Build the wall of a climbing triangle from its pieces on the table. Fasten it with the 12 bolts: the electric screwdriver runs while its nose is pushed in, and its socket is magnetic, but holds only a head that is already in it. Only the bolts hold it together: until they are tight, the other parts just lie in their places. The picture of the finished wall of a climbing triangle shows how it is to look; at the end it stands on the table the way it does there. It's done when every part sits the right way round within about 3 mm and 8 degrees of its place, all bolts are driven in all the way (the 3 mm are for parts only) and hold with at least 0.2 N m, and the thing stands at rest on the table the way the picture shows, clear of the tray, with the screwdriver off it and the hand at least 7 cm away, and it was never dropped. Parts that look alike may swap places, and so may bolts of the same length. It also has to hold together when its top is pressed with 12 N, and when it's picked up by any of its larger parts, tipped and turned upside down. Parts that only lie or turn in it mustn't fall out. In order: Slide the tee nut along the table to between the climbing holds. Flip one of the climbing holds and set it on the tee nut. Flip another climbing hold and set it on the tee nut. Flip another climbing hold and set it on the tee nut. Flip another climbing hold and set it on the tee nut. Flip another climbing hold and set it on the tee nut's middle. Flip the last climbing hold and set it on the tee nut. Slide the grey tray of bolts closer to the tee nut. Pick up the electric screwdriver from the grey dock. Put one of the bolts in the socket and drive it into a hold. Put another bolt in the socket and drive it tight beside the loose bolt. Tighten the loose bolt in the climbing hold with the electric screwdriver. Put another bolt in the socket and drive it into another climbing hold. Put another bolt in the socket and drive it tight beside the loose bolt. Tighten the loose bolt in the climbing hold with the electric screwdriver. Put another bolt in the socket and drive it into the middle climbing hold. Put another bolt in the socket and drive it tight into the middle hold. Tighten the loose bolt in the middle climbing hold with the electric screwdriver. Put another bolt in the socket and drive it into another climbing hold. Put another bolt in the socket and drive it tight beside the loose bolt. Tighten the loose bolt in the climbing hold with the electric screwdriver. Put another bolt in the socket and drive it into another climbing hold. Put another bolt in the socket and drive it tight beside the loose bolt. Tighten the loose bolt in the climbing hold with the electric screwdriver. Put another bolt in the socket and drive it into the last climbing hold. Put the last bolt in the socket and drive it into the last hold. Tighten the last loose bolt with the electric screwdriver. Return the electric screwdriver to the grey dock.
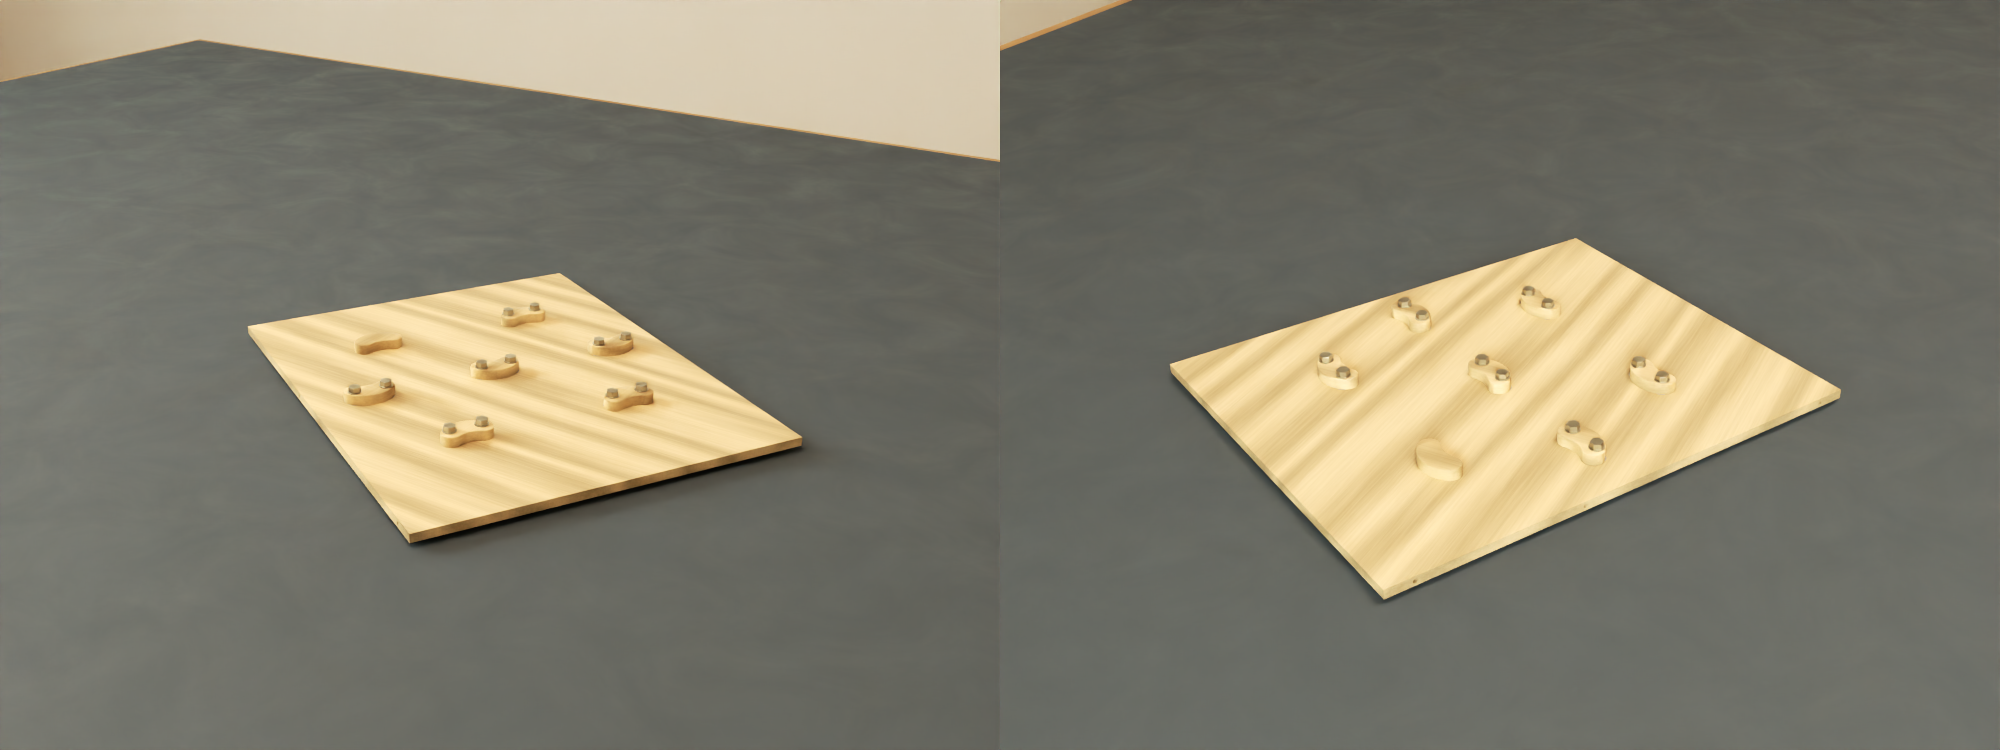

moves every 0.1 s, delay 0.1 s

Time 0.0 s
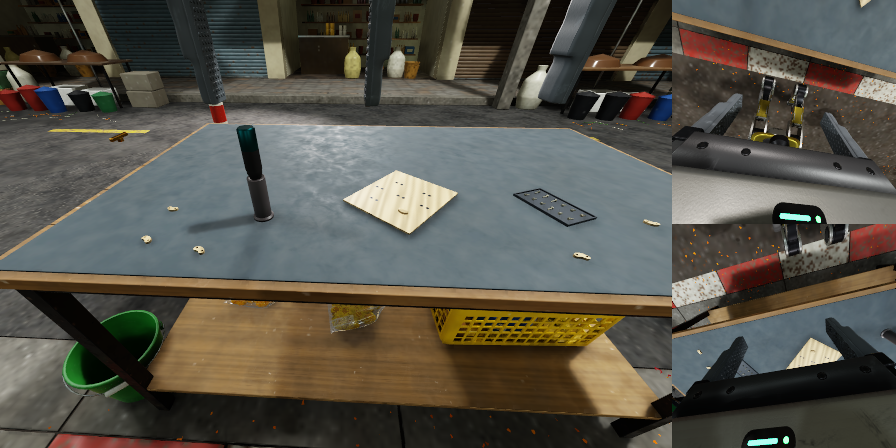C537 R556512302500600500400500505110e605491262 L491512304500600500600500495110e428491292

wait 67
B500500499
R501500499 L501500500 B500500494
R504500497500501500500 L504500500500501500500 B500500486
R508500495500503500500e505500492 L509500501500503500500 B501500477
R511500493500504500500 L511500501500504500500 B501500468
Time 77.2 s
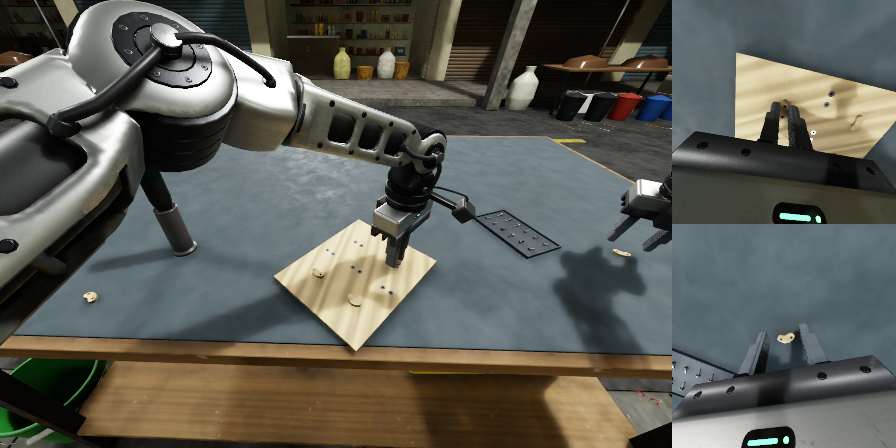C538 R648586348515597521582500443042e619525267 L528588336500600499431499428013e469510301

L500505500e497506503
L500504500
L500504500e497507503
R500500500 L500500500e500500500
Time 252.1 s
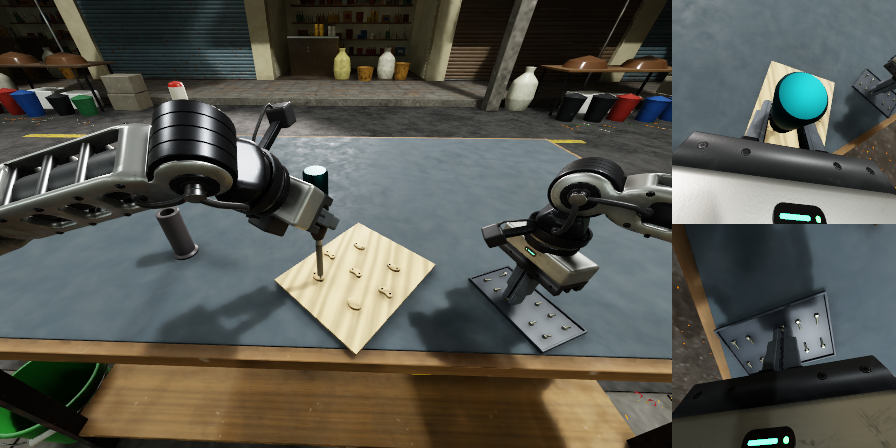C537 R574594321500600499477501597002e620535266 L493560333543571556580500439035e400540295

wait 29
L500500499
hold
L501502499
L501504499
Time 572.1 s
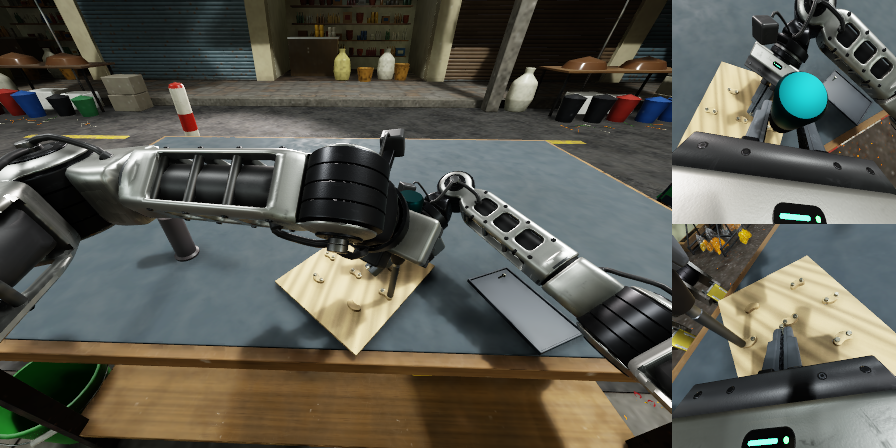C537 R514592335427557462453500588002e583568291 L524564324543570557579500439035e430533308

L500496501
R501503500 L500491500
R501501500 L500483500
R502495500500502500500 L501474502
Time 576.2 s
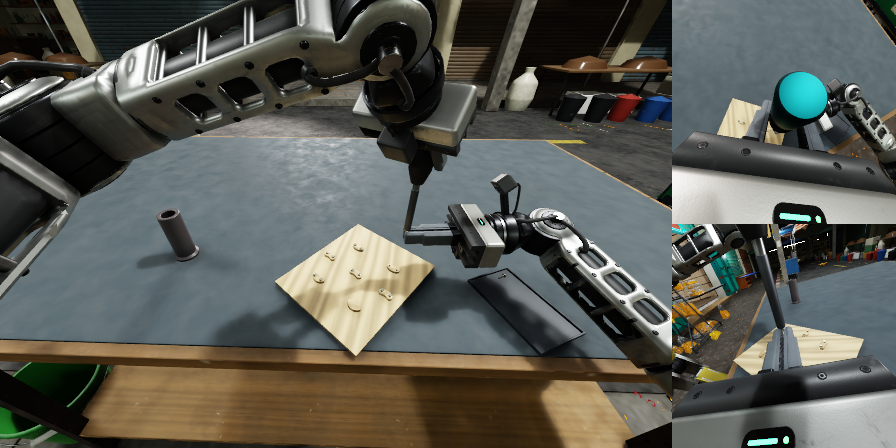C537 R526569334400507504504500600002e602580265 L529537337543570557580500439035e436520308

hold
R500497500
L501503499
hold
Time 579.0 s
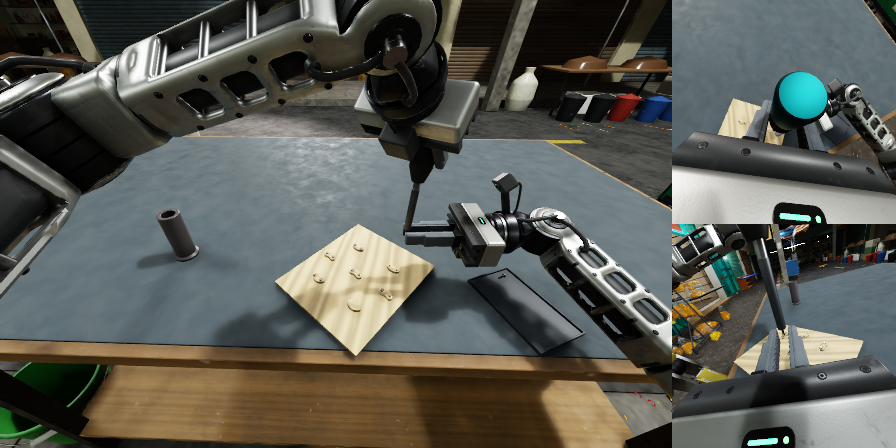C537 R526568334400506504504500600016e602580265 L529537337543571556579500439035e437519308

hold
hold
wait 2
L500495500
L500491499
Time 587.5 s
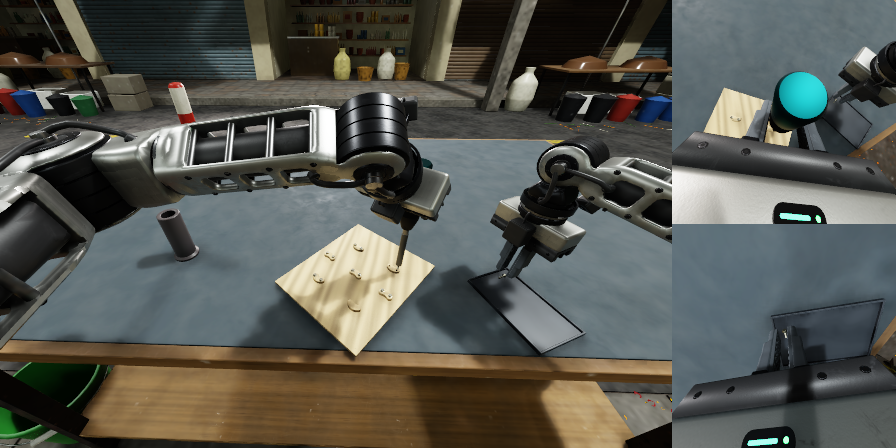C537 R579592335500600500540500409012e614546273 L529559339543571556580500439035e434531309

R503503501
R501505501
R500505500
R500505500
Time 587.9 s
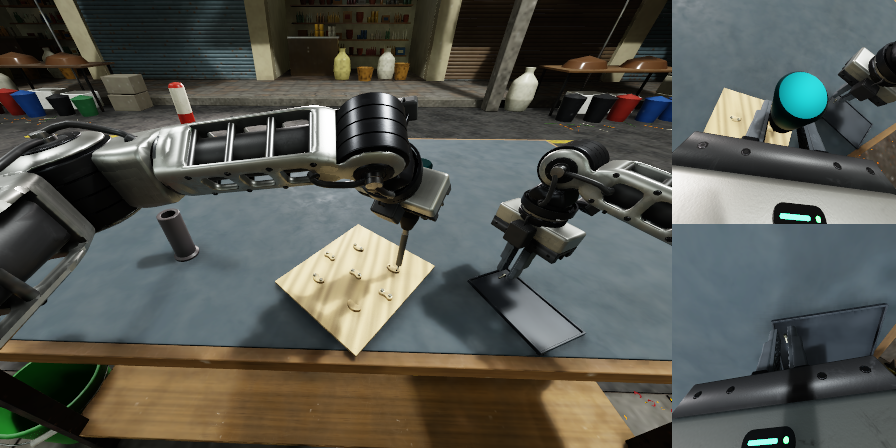C537 R580593335500600500540500409012e614546273 L529559339543571556580500439035e434531309

R500504500
hold
hold
R500500500
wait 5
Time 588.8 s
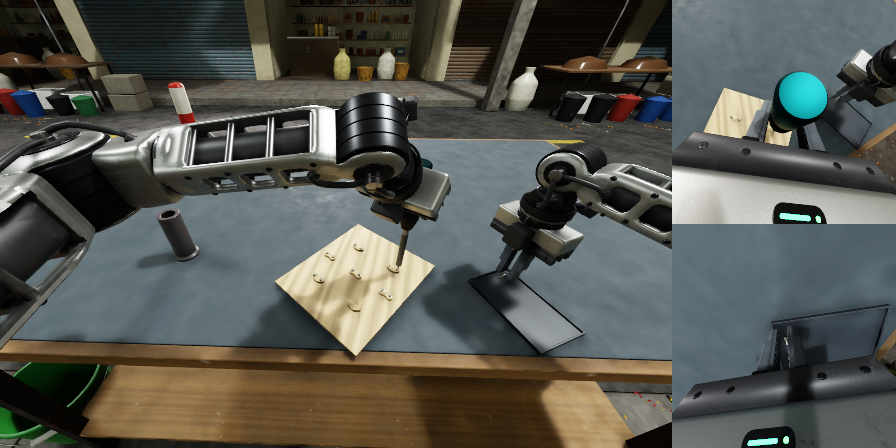C537 R580594335500600500540500409012e614547273 L529559339543571556580500439035e434531309

R500500500500500500497
hold
R500501500500500500497
hold
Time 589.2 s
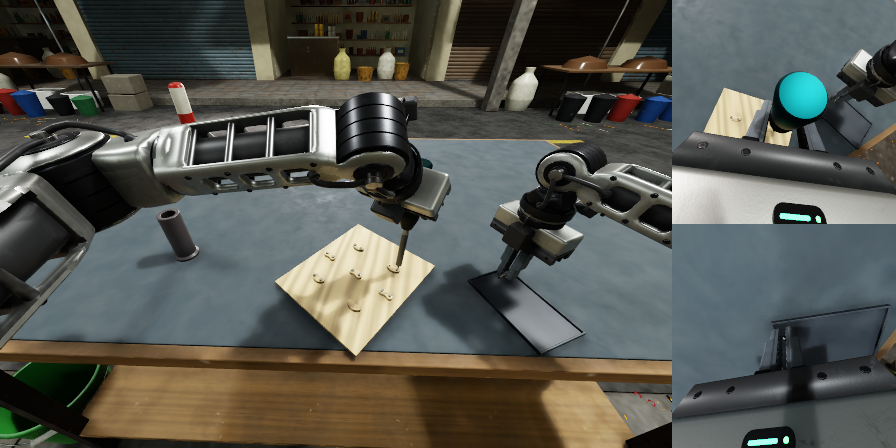C537 R580594335500600500540500409006e614547273 L529559339543571556580500439035e434531309

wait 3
R500501500500500500508
hold
R500501498
R500501495
R500501493
R499501493
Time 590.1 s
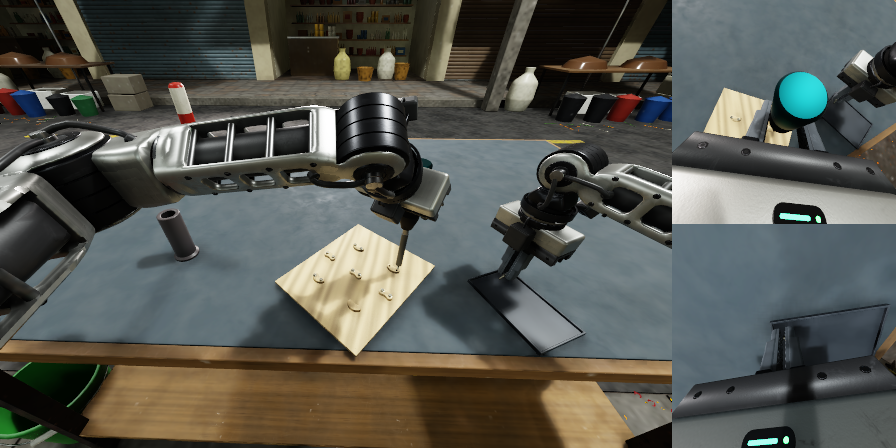C537 R580594335500600500540500409006e615547272 L529559339543571556580500439035e434531309

R500501494499500500514
R500501496499500500506
R500500499500500500497
R500499500500500500497
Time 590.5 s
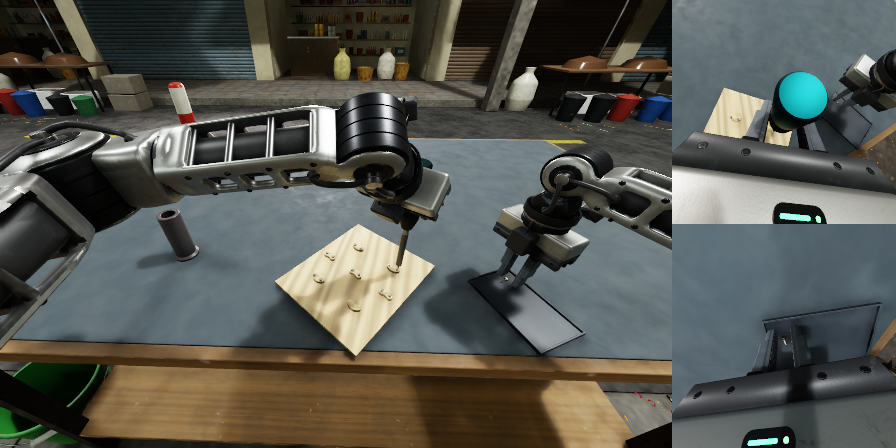C537 R580594332500600500540500409015e616547271 L529559339543571556580500439035e434531309

R500498500
R499493500
R495491498500500500497
R489493495
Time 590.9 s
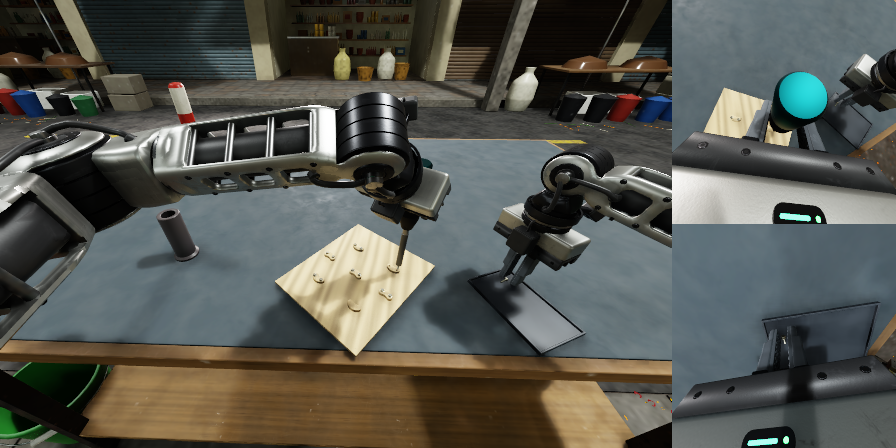C537 R579593332500600499540499409012e616546271 L529559339543571556580500439035e434531309

R487498493
R492500495
hold
R500500500
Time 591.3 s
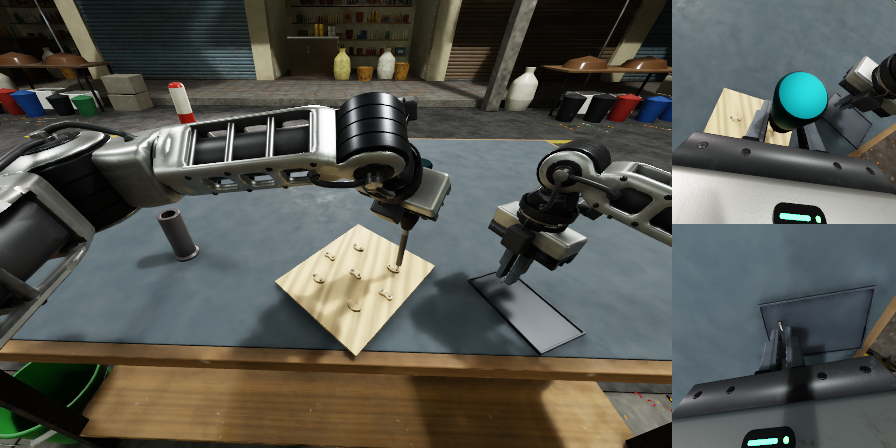C537 R575591330500600500540500409007e615546271 L529559339543571556580500439035e434531309

hold
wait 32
R499501500
R499502501500499500500
R499504502
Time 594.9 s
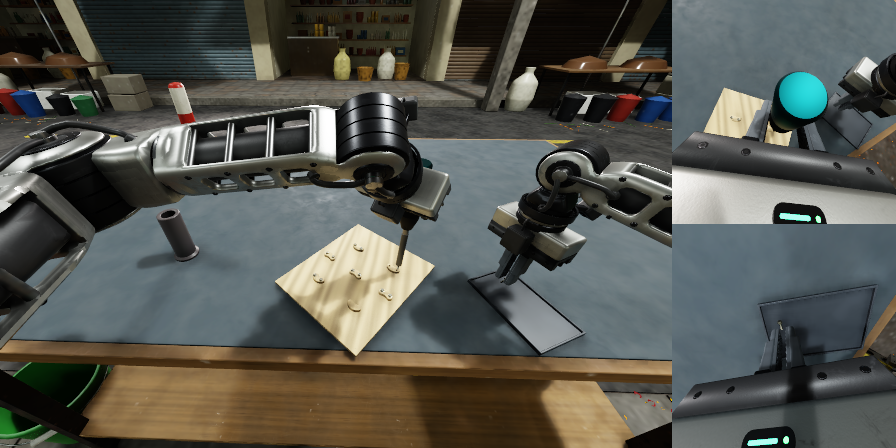C537 R575592330500600500541500409007e615546271 L529559339543571556580500439035e434531309

R499504502500499500500
R499504502
R499505501
R500505500
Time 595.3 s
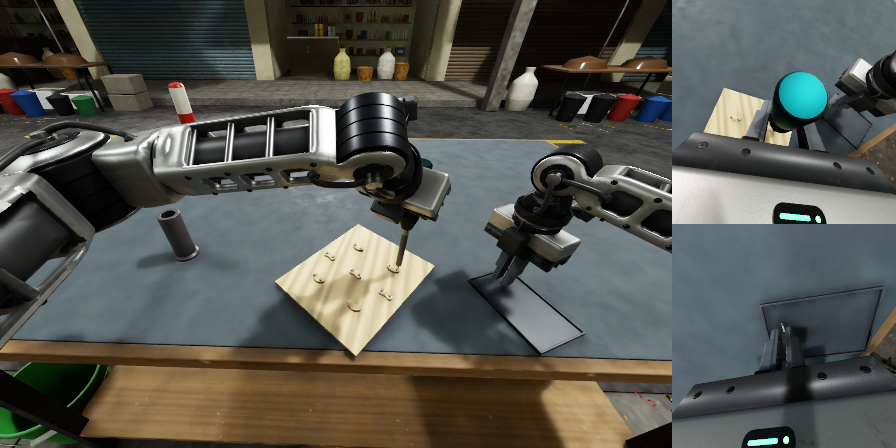C537 R575593331500600499542499409007e615547272 L529559339543571556580500439035e434531309

R500505500
R501505500
R501505500
R501506500
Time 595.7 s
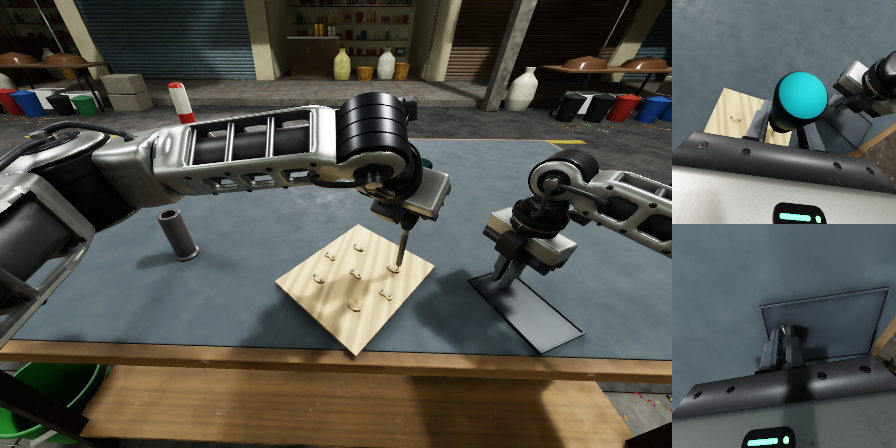C537 R575595331500600500542500409007e615548272 L529559339543571556580500439035e434531309

R500500500
hold
hold
hold
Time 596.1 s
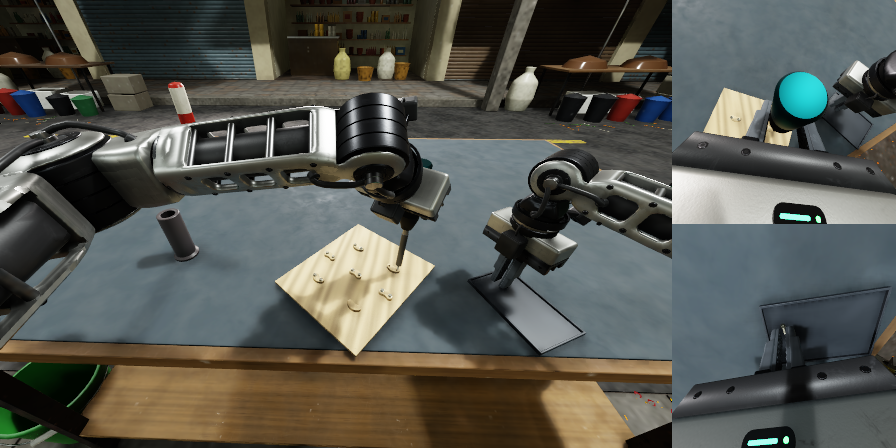C537 R575595331500600500542500409007e615548272 L529559339543571556580500439035e434531309

hold
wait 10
R500500499500500500497 L500500500
L499501501
L499503501
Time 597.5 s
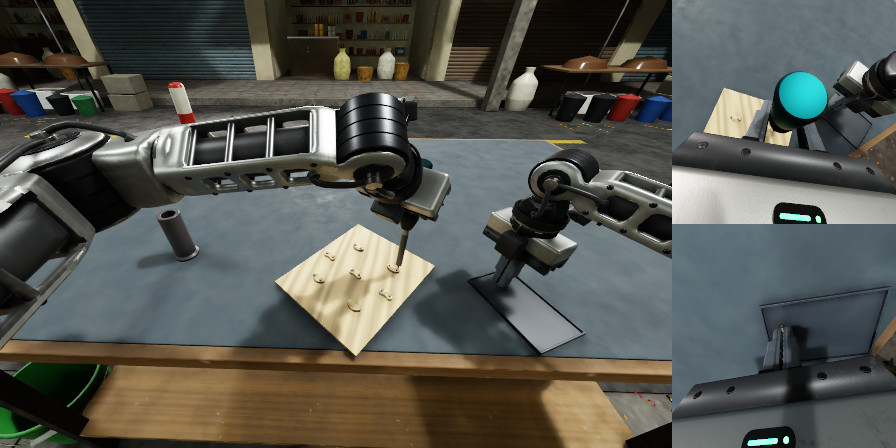C537 R575595331500600500542500409002e615548272 L529559339543571556579500439035e434531309

L499505501
L500504500
R500500500500500500496
hold
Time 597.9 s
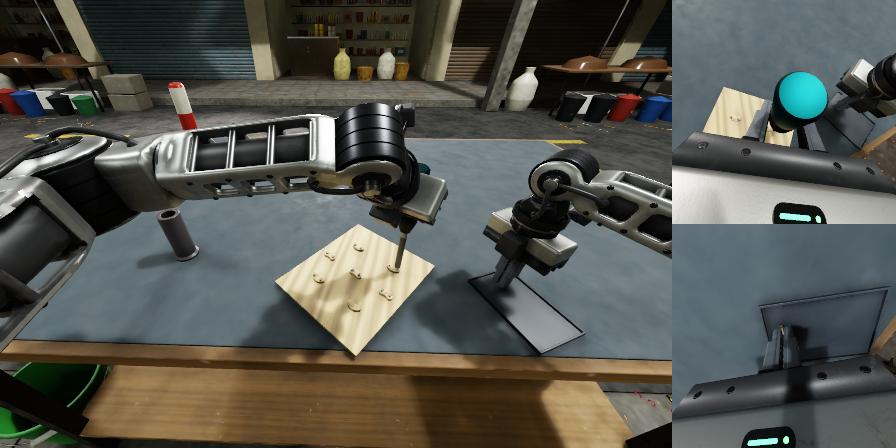C537 R575595331500600500542499409002e615548272 L529561339543571556580500439035e434532309

hold
R500500500501500500508
hold
R500500500500500500500
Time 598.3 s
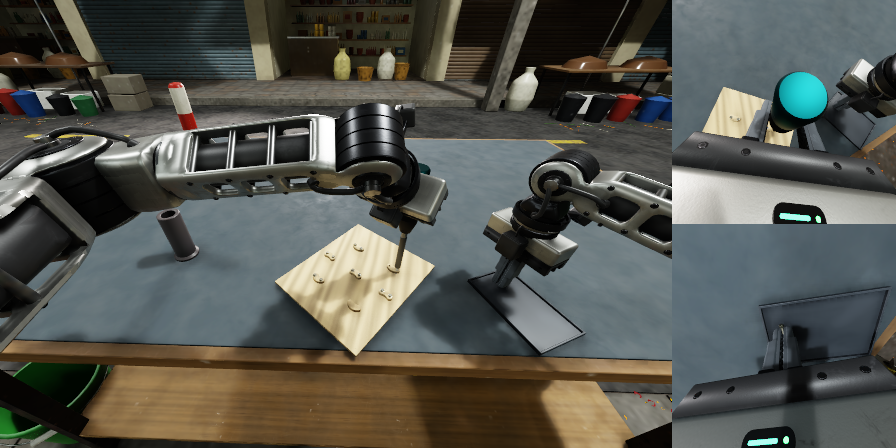C537 R575595331500600500542500409002e615548271 L529561339543571556580500439035e434532309

hold
L499500500
R500500500500500500508
L498502500
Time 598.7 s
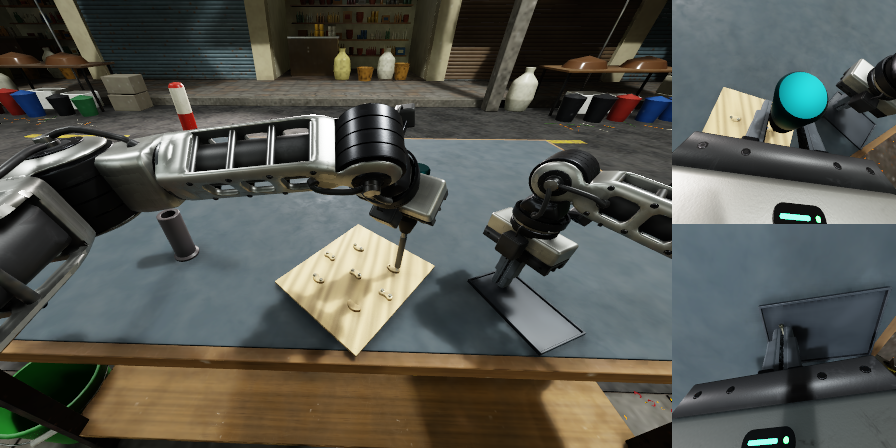C537 R575595331500600500542500409002e615548272 L529561339543571556580500439035e434532309

L499504500
hold
hold
hold
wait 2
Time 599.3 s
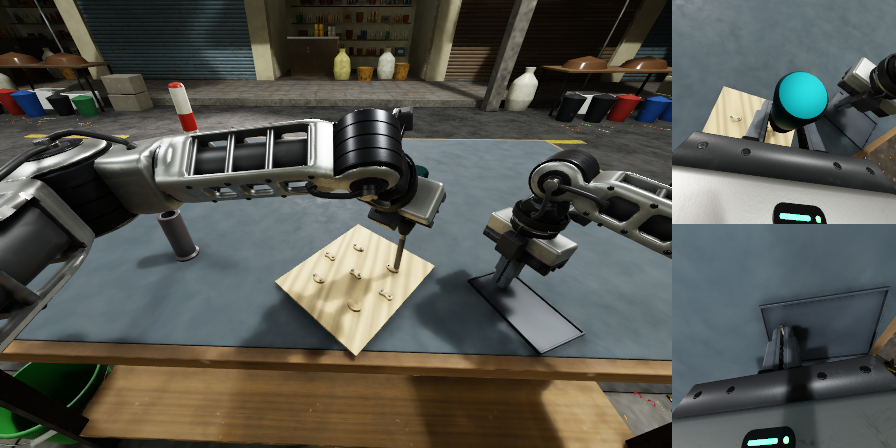C537 R575595331500600500542500409002e615548272 L529562339543570557579500439035e433533309

hold
L500500500
L500498500
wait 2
L500499500
L500500500
L500501499
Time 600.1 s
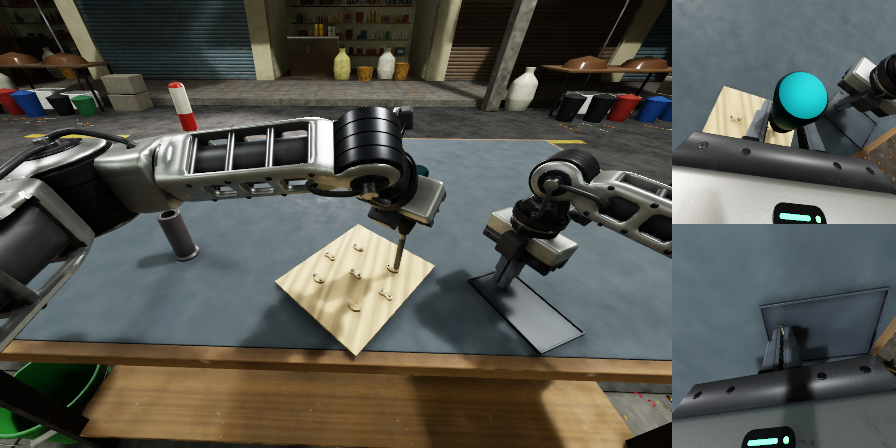C537 R575595331500600500542500409002e615548272 L529562339543571556580500439035e434533309

hold
hold
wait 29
R500499500
R500496500 L500502500
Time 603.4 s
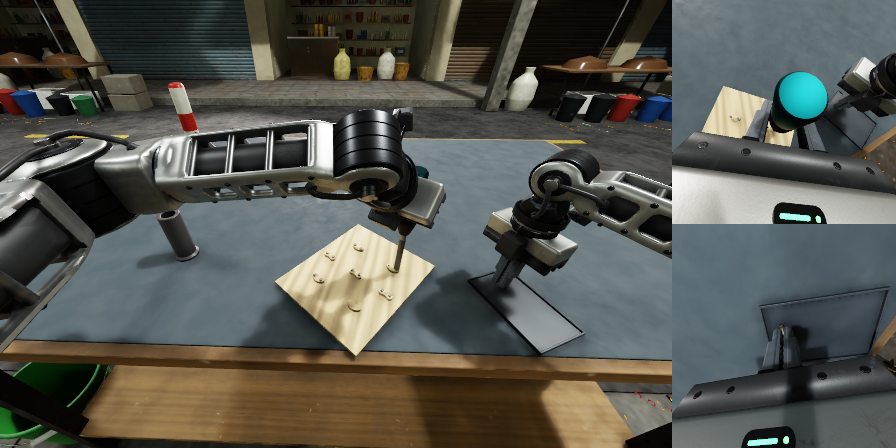C537 R575595331500600500542500409002e615548272 L529562339543570556580500439035e433533309

R499491500500498501500 L500504500
R494486500501492503500 L500505500
R489483500503485506500 L500505500
R483487500505477509500
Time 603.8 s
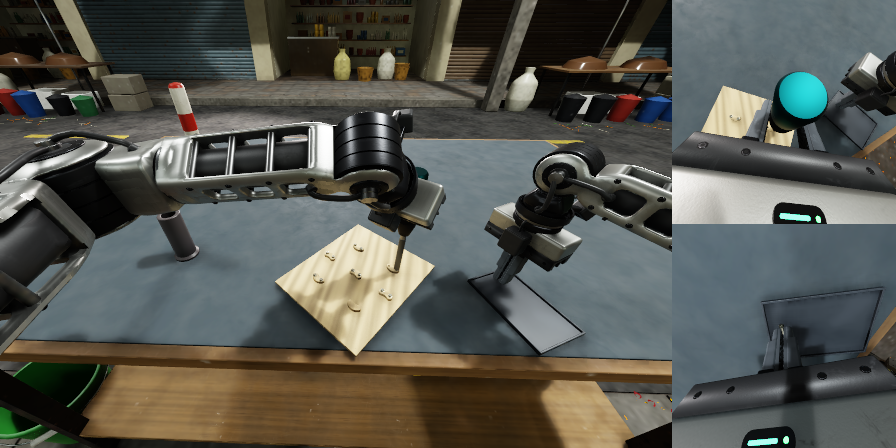C537 R574591331498600500546501411002e615547272 L529562339543570557579500439035e433533309

R479493501507471512500
R478498500509468513500
R478499500511468513500 L500504500
R478499499513469512500
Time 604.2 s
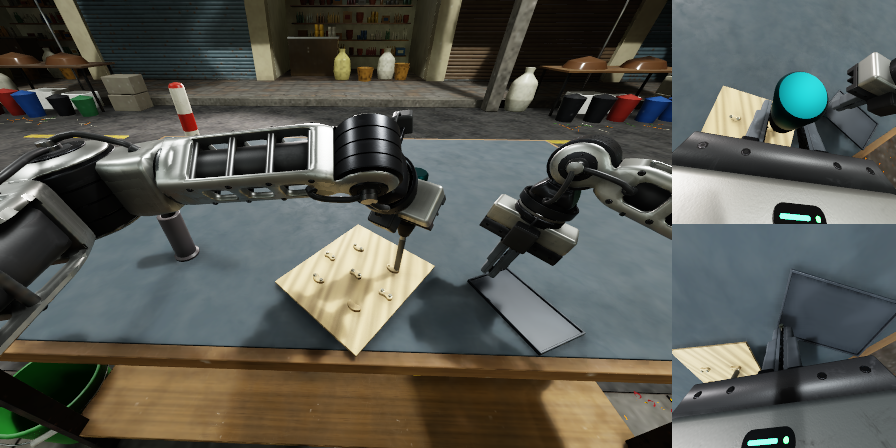C537 R566588331481598506576519437002e616547269 L529563339543570557579500439035e433533309

R478498499515469511500
R477497499516469510500 L500504500
R476497499518470510500
R477497499519472510500 L500505500
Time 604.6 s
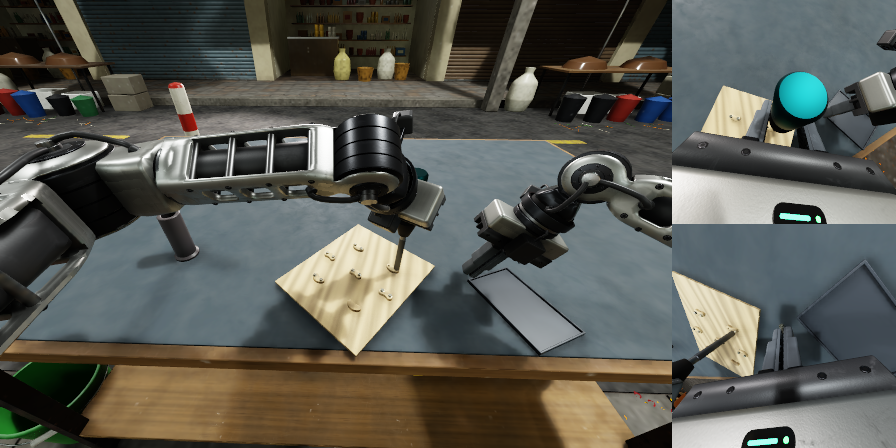C537 R556587330461591512590541483002e618550266 L529563339543570557580500439035e433533309

R478497499521472509500
R478497499522473508500 L500504500
R478497498524474508500
R478496499525475508500
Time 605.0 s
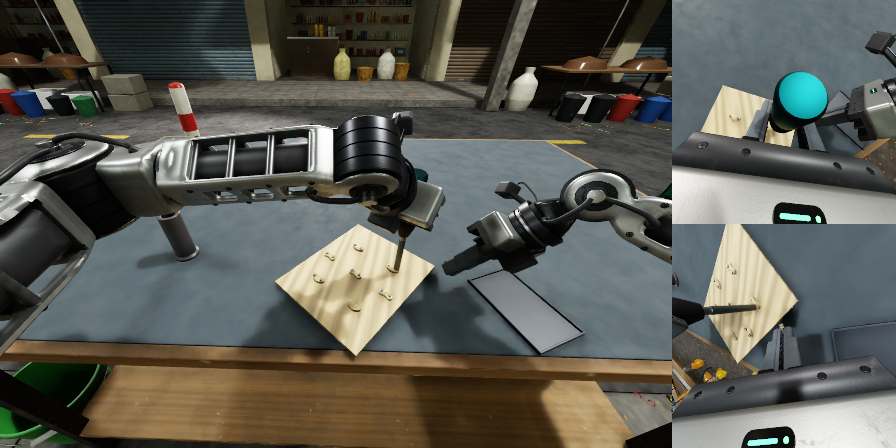C537 R546585330442580518580550534002e619553262 L529563339543570557580500439035e433533309

R478497499526476507500
R478497499528478507500
R477497499529480507500
R476498500530481506500 L500501500
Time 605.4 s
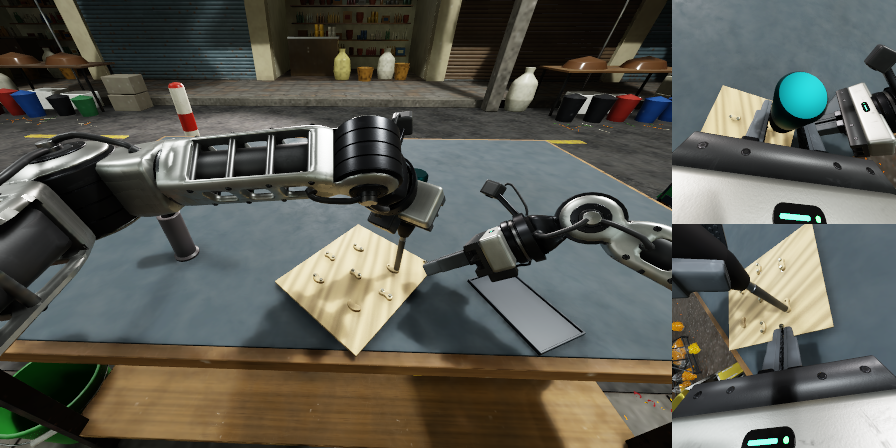C537 R536584329427564523555536575002e619557259 L529563339543570557580500439035e433533309

R476502501529483505500 L500498500
R476509502522488504500e492516502 L500498500
R478515503514493503500
R484516503507496501500
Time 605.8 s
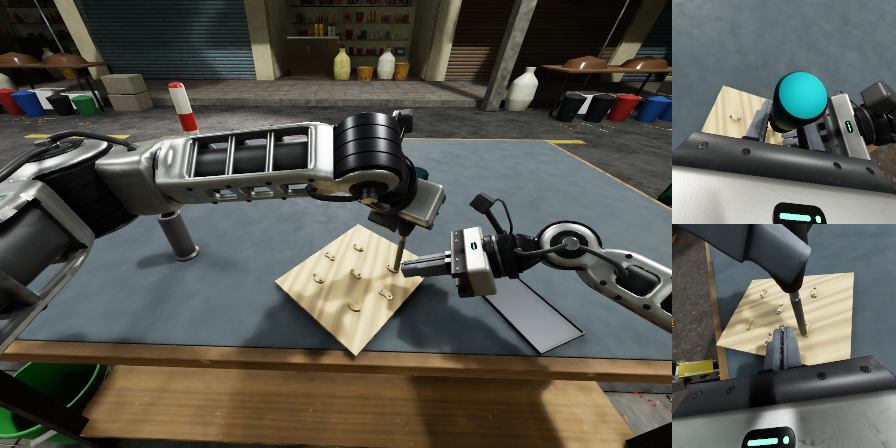C537 R526585329416548526533506594002e616564258 L529562339543570556580500439035e433533309

R491515502
R497512501
R499509500
R500505500
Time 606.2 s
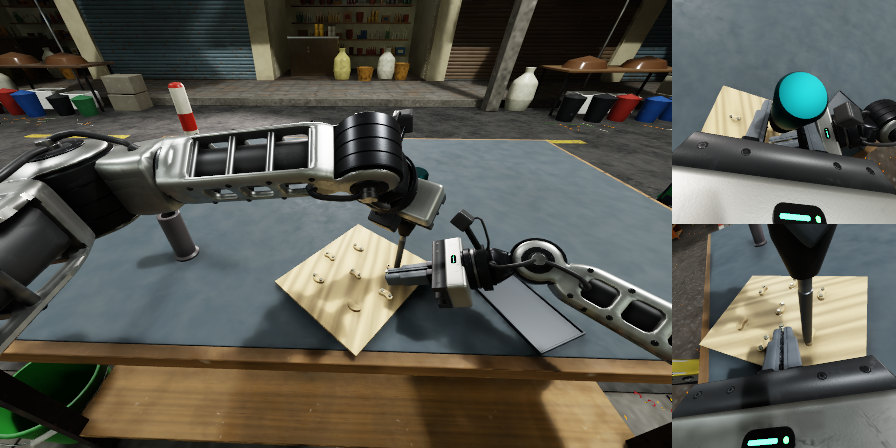C537 R521591330415545526529500596002e613569260 L529562339543570556580500439035e433533309

R500505500
hold
hold
hold
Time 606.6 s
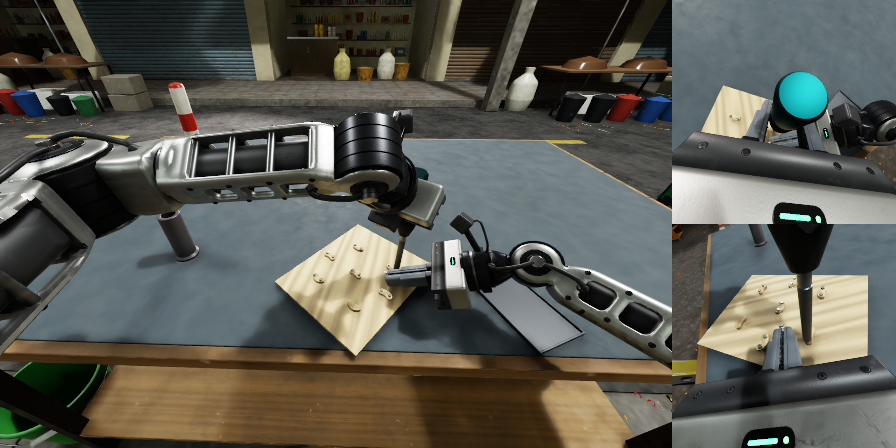C537 R521592330414545526529500596002e613569260 L529563339543570556580500439035e434533309

hold
hold
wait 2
L499497500
L499493500
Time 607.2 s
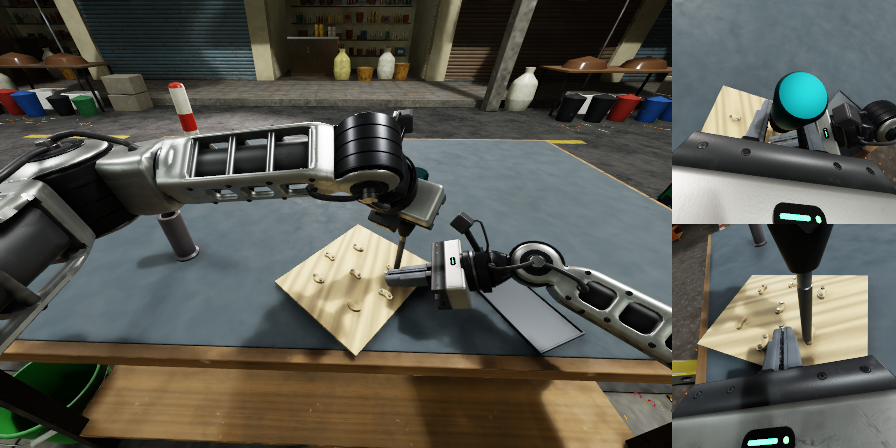C537 R521592330414545526529500596002e613569260 L529563339543570556580500439035e434533309

L500488500
R500504499 L500482500
R500501499 L500473500
R501494500499499501500 L499465499
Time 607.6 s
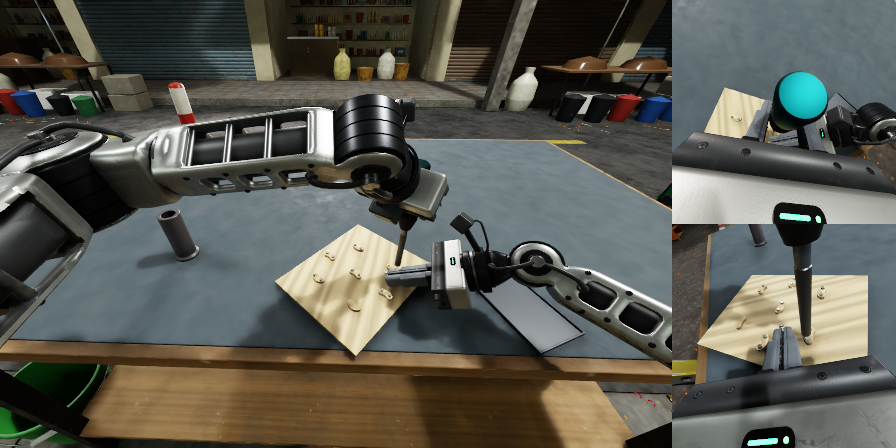C537 R521592330414545526529500596002e613569260 L529558339543571556580500439035e434531309

R502484501500496504500 L500458498
R504474504501492510500 L500456497
R506468507502489516500 L500456497
R508465507503487519500 L500464497
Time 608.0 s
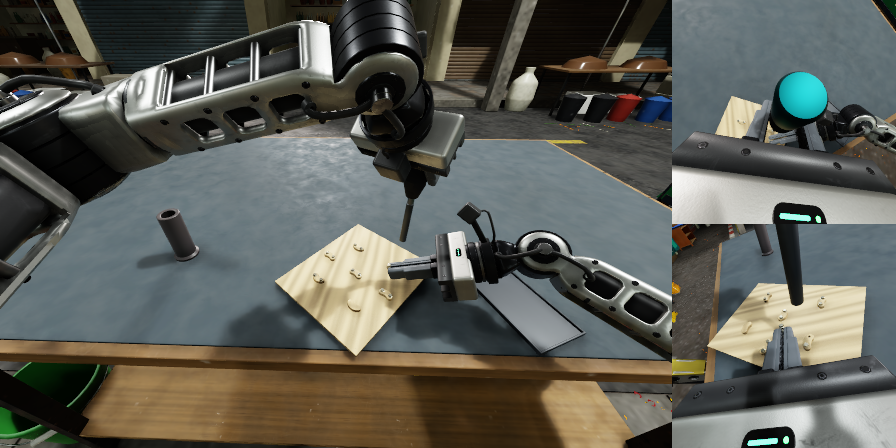C537 R522586331410539521523501597002e613569260 L529541338543571556579500439035e435521308

R509464507504488520500 L500475497
R508470506504491517500 L501488497
R505480504503494512500 L500498499
R502489502501497507500 L500502499
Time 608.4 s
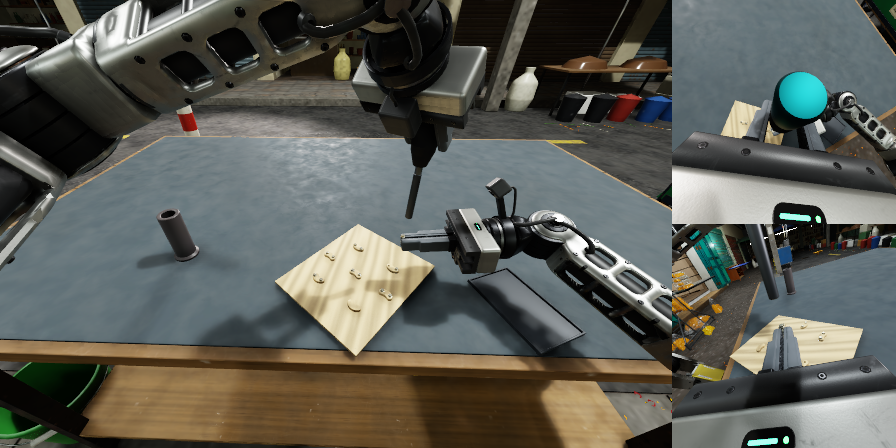C537 R526571334401512506506501600002e607574264 L529530337543571556579500439035e437515307

L500502500
R500499500
hold
hold
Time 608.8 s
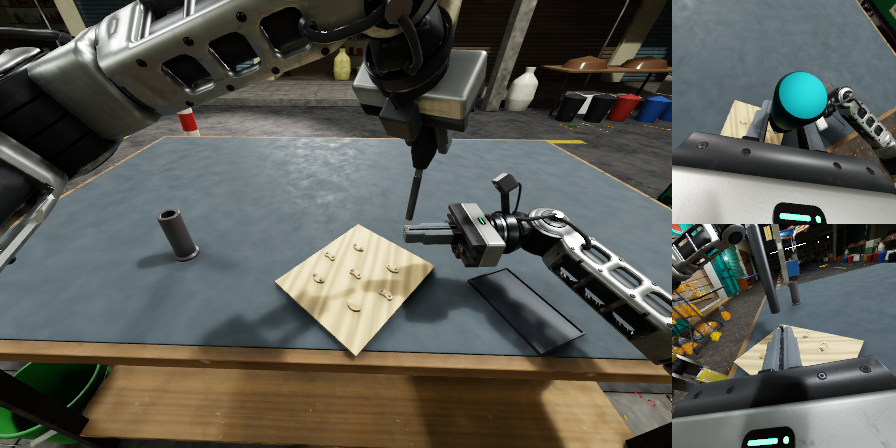C537 R526568334400506504504500600002e605576265 L529531337543571556579500439035e437515307

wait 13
L499501500
L500503500
L500506500
L501508500
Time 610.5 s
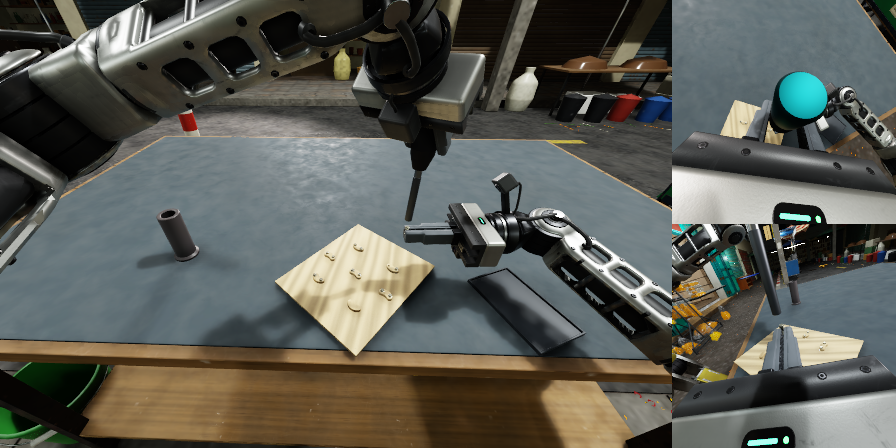C537 R526569334400506504504500600002e605575265 L529532337543571556580500439035e437516307

L501507500
L501505500
L500505499
L500506499
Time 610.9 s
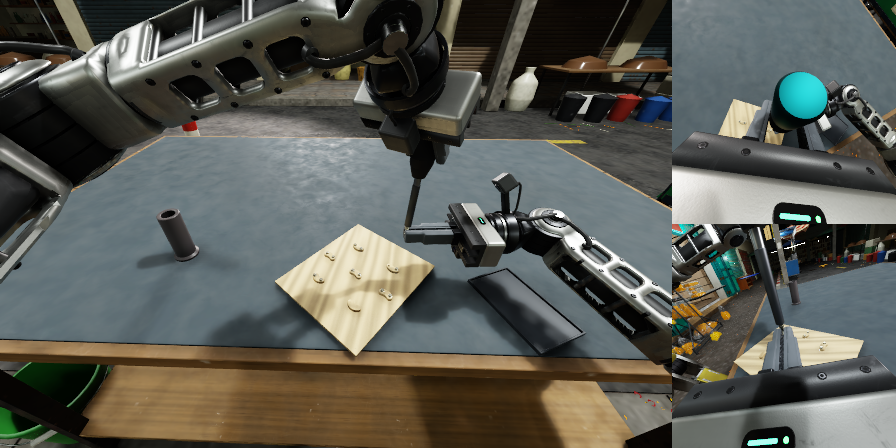C537 R526569334400506504504500600002e605575265 L529535337543571556580500439035e437517307

L500506500
L500507500
R500497500 L500506500
L499505500
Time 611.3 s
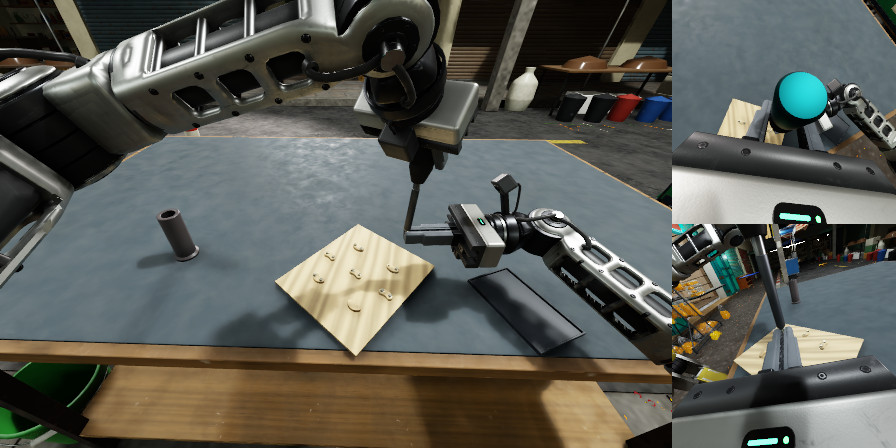C537 R526569334400507504504500600002e606575265 L529537337543570556579500439035e436518307

hold
L499504501
hold
R500498500
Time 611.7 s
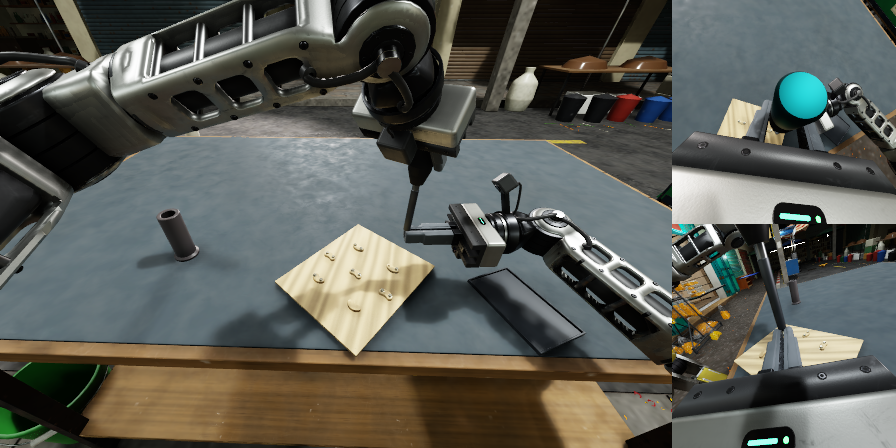C537 R526569334400507504504500600002e606575265 L529537337543570557580500439035e436519307

L500503500
L501503501
R500498500500500501508 L501500501
L500497500
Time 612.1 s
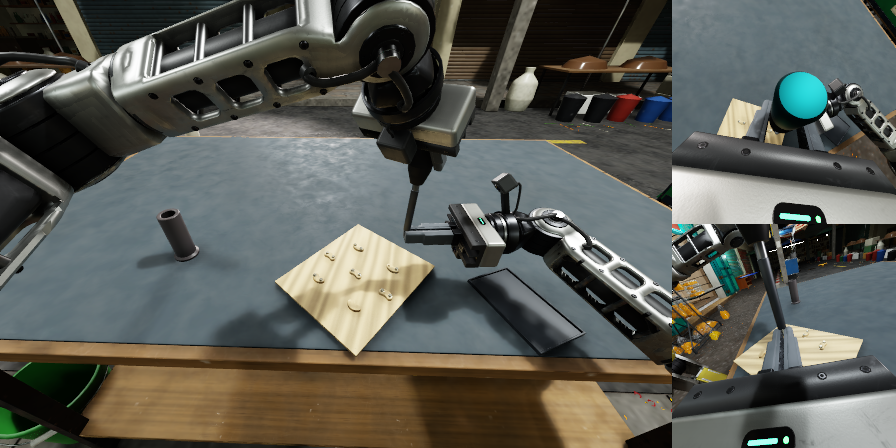C537 R526569334400507504504500600003e606575265 L529537338543570556580499439035e436519307

R500499499 L500497500
hold
R500500500
hold
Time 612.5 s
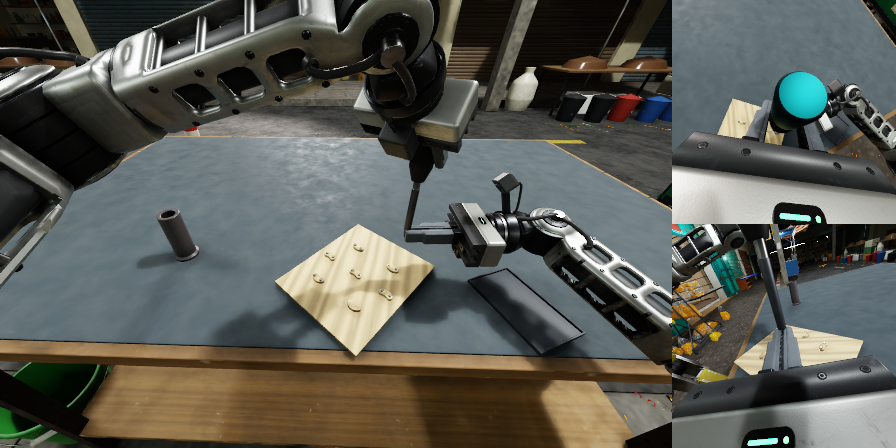C537 R526568334400506504504500600002e606575265 L529536338543571556579499439035e436518307

hold
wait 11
R500500500501499500514
R500500500501499500510
R500500500500500500500
